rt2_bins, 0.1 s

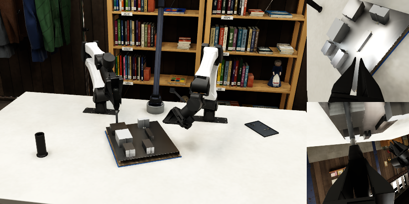R 288 -150 163, 75 49 -45, -54 84 1, 32. L 351 91 117, 10 -68 -73, -68 49 -55, 10. Camera 1689 208 791, -91 -12 -40, -14 99 2

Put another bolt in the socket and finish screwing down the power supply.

0 128 128 127 128 128 128 179 130 143 123 135 116 124 220
